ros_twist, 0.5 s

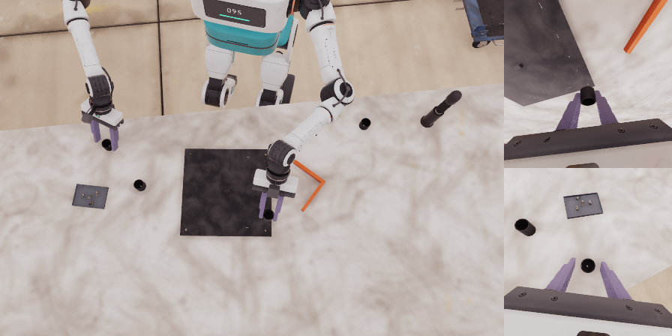R 600 -367 37, 43 -10 -90, -22 -97 1, 61. L 728 249 95, 56 1 -83, -1 100 0, 35. Base. Camera 927 249 1375, -26 -7 -96, -23 97 -1

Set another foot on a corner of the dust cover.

right_twist: {linear: {x: 0.002, y: -0.001, z: -0.023}, angular: {x: 0.00, y: 0.00, z: 0.00}}
right_gripper: {position: 0.029}
left_twist: {linear: {x: 0.000, y: 0.000, z: 0.000}, angular: {x: 0.00, y: 0.00, z: 0.00}}
left_gripper: {position: 0.027}
cmd_vel: {linear: {x: 0.000, y: 0.000}, angular: {z: 0.000}}
